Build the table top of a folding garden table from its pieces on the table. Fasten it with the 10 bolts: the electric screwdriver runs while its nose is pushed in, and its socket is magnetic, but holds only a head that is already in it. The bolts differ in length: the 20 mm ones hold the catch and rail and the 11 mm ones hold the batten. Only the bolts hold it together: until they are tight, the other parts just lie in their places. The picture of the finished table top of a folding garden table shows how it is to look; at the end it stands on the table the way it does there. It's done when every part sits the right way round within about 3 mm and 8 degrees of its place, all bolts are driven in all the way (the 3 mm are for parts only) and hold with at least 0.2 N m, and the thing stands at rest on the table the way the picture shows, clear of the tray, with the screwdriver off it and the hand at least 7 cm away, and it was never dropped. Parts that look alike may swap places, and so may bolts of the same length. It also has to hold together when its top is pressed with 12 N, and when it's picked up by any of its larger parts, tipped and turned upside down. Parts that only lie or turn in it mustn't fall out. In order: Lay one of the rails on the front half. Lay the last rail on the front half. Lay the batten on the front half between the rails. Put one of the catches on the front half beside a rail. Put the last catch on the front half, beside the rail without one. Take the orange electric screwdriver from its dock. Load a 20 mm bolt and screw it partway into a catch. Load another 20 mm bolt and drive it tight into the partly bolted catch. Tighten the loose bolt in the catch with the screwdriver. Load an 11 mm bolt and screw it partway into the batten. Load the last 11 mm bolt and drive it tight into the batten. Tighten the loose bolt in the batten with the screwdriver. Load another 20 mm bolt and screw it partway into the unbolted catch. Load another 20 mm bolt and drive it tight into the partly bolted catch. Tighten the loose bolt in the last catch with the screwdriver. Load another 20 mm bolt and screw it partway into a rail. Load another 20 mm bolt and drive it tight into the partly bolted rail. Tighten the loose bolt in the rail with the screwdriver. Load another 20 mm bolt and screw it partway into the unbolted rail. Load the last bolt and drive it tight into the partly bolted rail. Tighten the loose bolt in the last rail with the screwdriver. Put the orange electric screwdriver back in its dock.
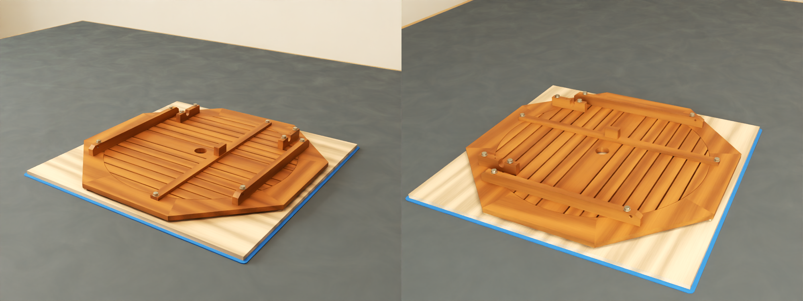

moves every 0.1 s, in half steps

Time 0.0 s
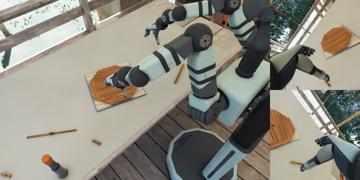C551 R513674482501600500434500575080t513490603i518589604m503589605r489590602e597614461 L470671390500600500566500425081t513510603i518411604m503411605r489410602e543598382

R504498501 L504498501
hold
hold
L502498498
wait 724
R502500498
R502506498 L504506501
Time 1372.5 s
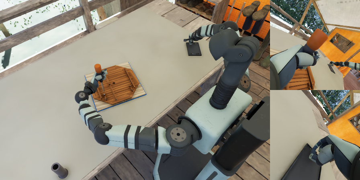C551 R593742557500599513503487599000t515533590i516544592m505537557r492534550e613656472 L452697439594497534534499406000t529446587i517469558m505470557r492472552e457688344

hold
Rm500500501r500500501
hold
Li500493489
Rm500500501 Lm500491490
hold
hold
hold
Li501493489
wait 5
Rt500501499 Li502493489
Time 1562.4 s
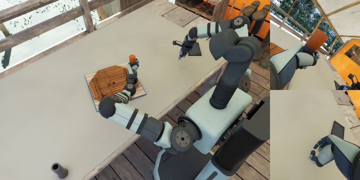C551 R565735503473591469526538589002t515529590i515550591m505537559r492534553e622645465 L495698461571496570570500429000t530447586i516469558m505470557r492471551e465662359

R578502548518482486500 Lr499491493
R582502549518482486500 Li502492490
R582502549518482488500e545516496
R580502549518482488500
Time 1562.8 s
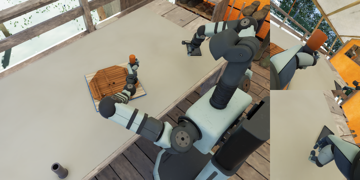C551 R583736515486596478516524596002t515529590i515550591m505537559r492534553e631647464 L495698461571496570570500429000t530447586i517469558m505470557r492472551e465662359

R580502551518482486500
R576502548518482486500
R571504541516482488500
R554514531511488491500
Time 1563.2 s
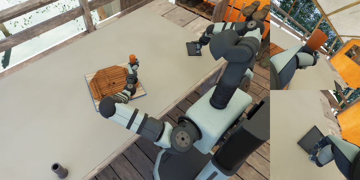C551 R598737524496599488506513599002t515529590i515550591m505537559r492534553e640650462 L495698462571496570570500429000t530447586i517469558m505470557r492472551e465662359

R534530518509492495500
R515532508504496497500
R504524501 Lm499491491
R500512498 Li501492489
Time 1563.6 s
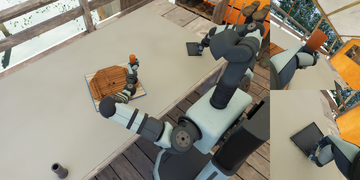C551 R605743529501600492501508600002t515529590i515550591m505537559r492534553e641654463 L495698462571496570570500429000t530447586i517469558m505470557r492472551e465662359

hold
R501498496 Lr499490494
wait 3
Lm501491491
hold
hold
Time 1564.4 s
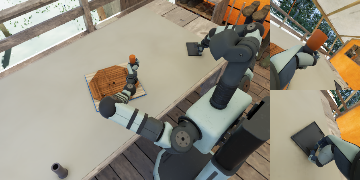C551 R605744529500600492501508600002t515529590i515550591m505537559r492534553e641654464 L495698462571496570570500429000t530447586i517469558m505470557r492471551e465662359

hold
Li501492490
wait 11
Lm500491491
hold
hold
hold
hold
hold
Lr500491493
hold
Lm499491492
hold
hold
hold
Lm500491491
hold
hold
hold
Lr499491494
R498498498 Lm501491491
R494502497502498500500
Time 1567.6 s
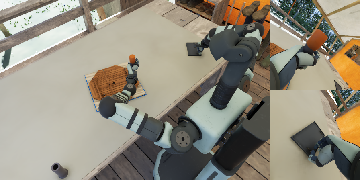C551 R604744529500600492501508600002t515529590i515550591m505537559r492534553e641654464 L495698462571496570570500429000t530447586i517469558m505470557r492471551e465662359

R492506499
R490510499500498500500
R492510499500498500500
R496510499
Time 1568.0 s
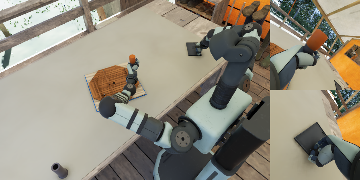C551 R602747529501600492499508600002t515529590i515550591m505537559r492534553e640655465 L495698462571496570570500429000t530447586i517469558m505470557r492471551e465662359

R500506498
Li500493489m500491491
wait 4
Li501492489
Lr499491493
hold
hold
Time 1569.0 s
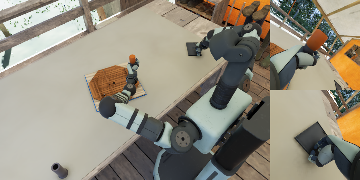C551 R603747529500600493499507600002t515529590i515550591m505537559r492534553e639656465 L495698462571496570570500429000t530447586i516469558m505470557r492472551e465662359

Rt500501500
R500498498t500503499i500497499m500500499r500501499
R500500498t500499501i500500501m500499503r500500503
Li502492490
Rt500498501
Rm500501501
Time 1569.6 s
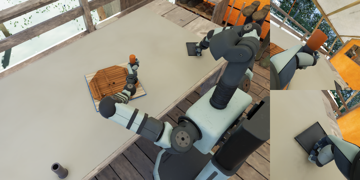C551 R602748529500600493499507600002t515529590i515550592m505536562r492534556e639656465 L495698462571496570570500429000t530447586i517469558m505470557r492472551e465662359

R501498496
R500500498
R500500500t500499501
R500500502 Lm499491491r500490494
R499500504
hold
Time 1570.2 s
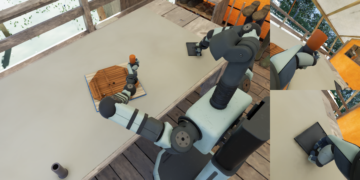C551 R602748530500600493499507600002t514528591i515550591m505537562r492534556e639656466 L495698461571496570570500429000t530447586i517469558m504470557r492471551e465662359

Lm500491491
R502498498i499502501
Rt500501500i499501501
Rt500504500i500497501 Li501492489
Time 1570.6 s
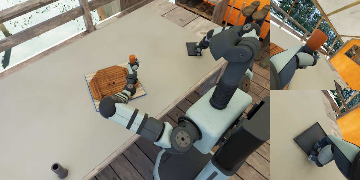C551 R602748530500600493499507600002t515528591i515550591m505537562r492534556e639656466 L495698462571496570570500429000t530447586i517469558m504470557r492471551e465662359

Rt500505500i500496501
Rt500505500i501495500
Rt500504500i501495500
Rt500504500 Lm501491491
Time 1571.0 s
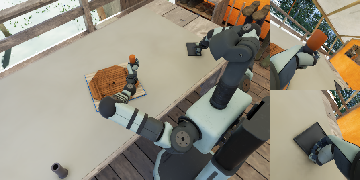C551 R602748530500600493499507600000t515533591i516545592m505537562r492534556e639656466 L495698462571496570570500429000t530447586i517469558m504470557r492471551e465662359

Rt500500499i500499499
Rt500502498i500497498m500500499r500500499 Lr499491493
Rt501503497i501496497m500500497r500500497
hold
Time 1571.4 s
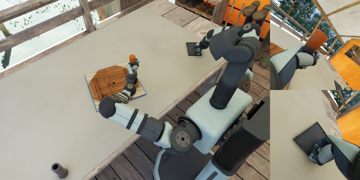C551 R602748530500600493499507600000t514534590i516544592m505537562r492534555e639656466 L495698462571496570570500429000t530447586i517469558m505470557r492472551e465662359

Rm500500497
Ri500496498m500500497r500500498
Rr500500498 Lm500491491
Rm500500497r500500498
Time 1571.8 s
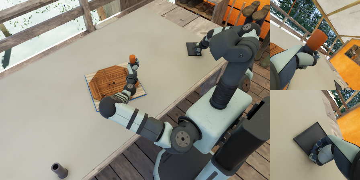C551 R602748530500600493499507600000t515533590i516544591m505537557r492534552e639656466 L495698462571496570570500429000t530447586i517469558m505470557r492472551e465662359

Rr500500498
Rm500500498r500501498 Li500492490
Rm500501498
Rr500501499
Rr500501499
hold
Li501492490
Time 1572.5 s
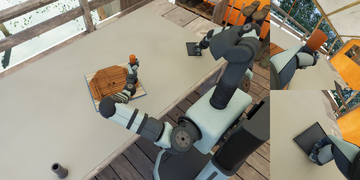C551 R602748530500600493499507600000t515533590i516544591m505538554r492536548e639656466 L495698462571496570570500429000t530447586i516469558m505470557r492472551e465662359

Re419442500
Lm499491491
Rt500504499
Li502492490r499490494
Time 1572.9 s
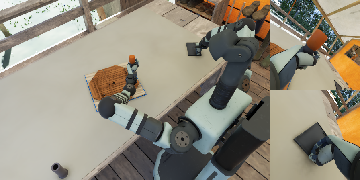C551 R602748530501600493499507600000t515533590i516544591m505538554r492536548e629648466 L495698461571496570570500429000t530447586i516469558m504470557r492472551e465662359

hold
hold
Lm501491491
R498496498t500503499i500497499m500500501
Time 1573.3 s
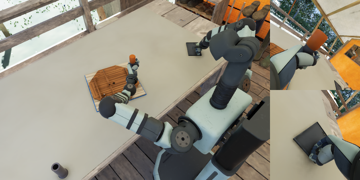C551 R602748530500600493499507600000t515533590i516544592m505538554r492536548e629648465 L495698462571496570570500429000t530447586i517469558m504470557r492471552e465662359

R500492498t500502499i500498499r500500501
R500482498m500499502r500499501
R501474496m500499502r500499502
R501472496m500499502
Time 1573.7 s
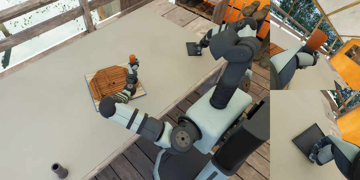C551 R602745530500600493499507600000t514533591i516544592m505537555r492535549e629647464 L495698462571496570570500429000t530447586i517469558m505470557r492471552e465662359

R500474498t500501499m500500502
R500480500r500500501 Lr500491493
R500490498r500500501
Ri500499499m500500501
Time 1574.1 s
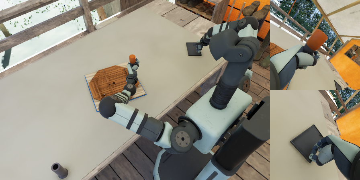C551 R602742530500600493499507600000t514533590i516544592m505537557r492535551e630645463 L495698462571496570570500429000t530447586i517469558m505470557r492472551e465662359

Rr500500501 Li501492489
Rm500500501
hold
hold
hold
Lm499491491
Rm500500501
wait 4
Lm500491491r499490494
Li500492490
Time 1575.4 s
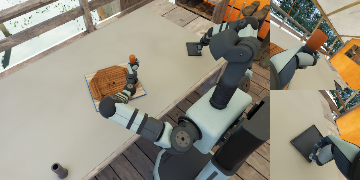C551 R602742530500600493499507600000t514533590i516544592m506536559r492535552e630645463 L495698462571496570570500429000t530447586i517469558m504470557r492472551e465662359

Lm501491491
hold
hold
Li501492489
hold
hold
hold
hold
Li502492490
hold
hold
Lr499491493
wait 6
Lm499491490
hold
hold
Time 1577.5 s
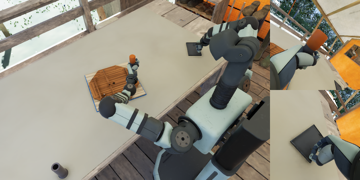C551 R602741530500600493499507600000t514533590i516544592m506536559r492535552e630645463 L495698462571496570570500429000t530447586i517469558m504470557r492472551e465662359

Li501492489
Lm500491491
hold
hold
hold
Lm501491491
Lr500490494
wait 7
Lm500491491
hold
hold
hold
hold
R500490498 L500490498r499491494
R501478496 L500480498502500502500
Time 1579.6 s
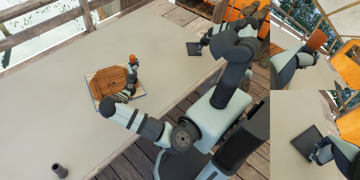C551 R602741530500600493499507600000t514533590i516544592m506536559r492535552e630644463 L495698462571496570570500429000t530447586i517469558m505470557r492472551e465662359

R493470491496504501500 L513478496507502505500i501492490
R482468486492510503500 L529482492513504510500
R470470480487516504500 L544486489520506515500m499490492
R467476478485518504500 L552486489526508517500
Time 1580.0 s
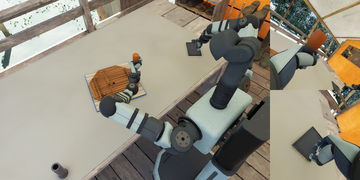C551 R599735528498599487506513599000t514533590i516544592m506536559r492535552e627641461 L501694461573494568568511427000t530447586i517469558m505470557r492472551e465663361

R467482476485518504500 L556484489530510520500
R467482476485520504500 L558482489530510520500m500491491
R467482476483520504500 L558484489530510520500
R467480476483518504500 L558484487530510520500
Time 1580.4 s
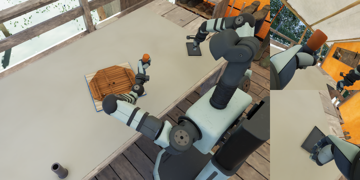C551 R591731523492597476520525595000t514533590i516544592m506536559r492535552e621639461 L513691459579491561559536428000t530447586i517469558m504469557r492471552e467670368

R467480476483518504500 L560486488530510520500e505546523
R467482476485518504500 L560484490530510518500e500556514
R465482475485520506500 L556484489530508520500e504548517
R465480475483520506500 L556484487530508520500m501491491e508538519
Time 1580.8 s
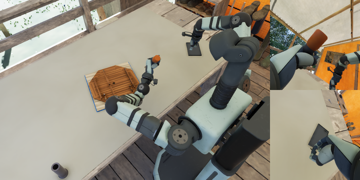C551 R584727518484593467531537588000t514533590i516544592m506536559r492535552e617637460 L526688457584490553548560436000t530447586i517469558m504470557r492471552e468679372

R467480476483518504500e476502501 L558484487530510520500e511534522
R467482474485518504500 L556486487528510520500e514532520
R467478474485518504500e478504497 L556484489528510520500
R467476474483518504500 L560480490530510520500e521516527
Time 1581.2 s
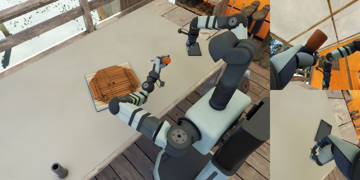C551 R576724513476588459542548577000t514533590i516544592m506536559r492535552e613638460 L538685455589492546534578448000t530447586i517469558m505470557r492471552e471685377

R467480474483518504500e477496507 L560480490530510520500e519522523
R467486472483520506500 L558486489528510520500
R465480473485520506500 L556478487530508520500
R469486472483518504500 L556486485528508520500r499491493
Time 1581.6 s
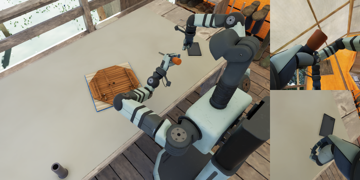C551 R568720507466581453550558564000t514533590i516544592m506536559r492535552e609637460 L551682452592495538519592465000t530447586i517469558m505470557r492471552e475686383

R467480474485518504500 L548484488526508517500
R467480474485518504500 L540488489522508515500
R467480474483518504500 L529492492515506512500m500491491
R467480476483520506500 L519494494509502507500
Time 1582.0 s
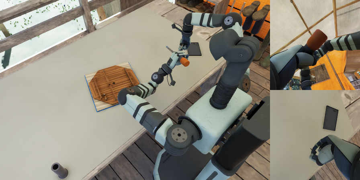C551 R561716502457574449556566549000t514533590i516544592m506536559r492535552e606637460 L560679451594500533507598480000t530447586i517469558m505470557r492472551e480684388

R467482476485520506500 L509496495
R467482474485518504500
R467480472483518504500 L501496496500502502500
R467480472483518504500
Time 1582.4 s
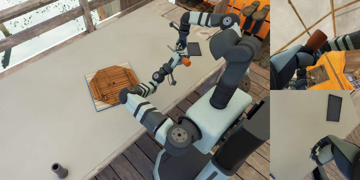C551 R553712497447566447560573533000t514533590i516544592m506536559r492535552e605638461 L561679450595500532506598482000t530447586i517469558m505470557r492472551e481684388

R469482472485518504500 Lm499491491
R467482472485518506500
R467482472485520506500
R469482472483520504500
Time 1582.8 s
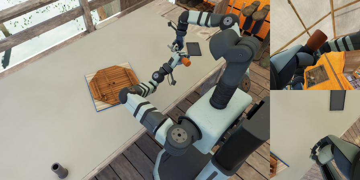C551 R546708492437558449560578515000t514533590i516544592m506536559r492535552e605640462 L561679451595501532505598482000t530447586i517469558m504470557r492472551e481683388

R469480472483518504500
R467480472485518506500
R467480472485520506500 L501498496m501491491
R465480471483520504500
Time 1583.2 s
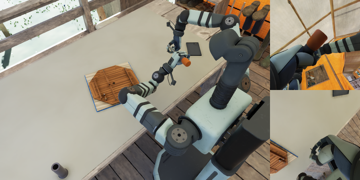C551 R539704487429551451559581500000t514533590i516544592m506536559r492535552e607642464 L561679451595501532505598482000t530447586i517469558m504470557r492472551e481683388

R467482474485518504500
R469484474487516504500
R477490479489512505500 Lr500490494
R486492484492508503500
